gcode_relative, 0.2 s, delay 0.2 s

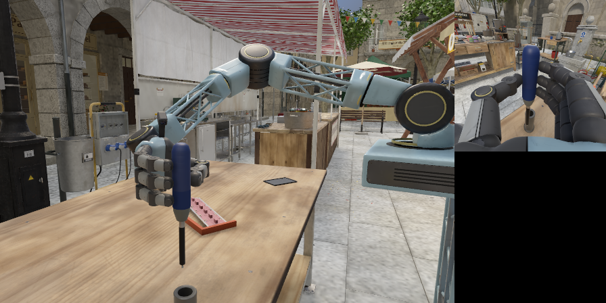R 419 618 1042, -83 56 -7, 56 83 0, 25, tips 0 -26 175, 30 22 178, 0 22 178, -30 22 178. Base. Camera 82 1012 1177, 51 -84 -16, -86 -52 0

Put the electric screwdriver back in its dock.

G91 G1 X-4.3 Y4.5 Z-3.5 A0.4 B0.8 C0.7 S10.3
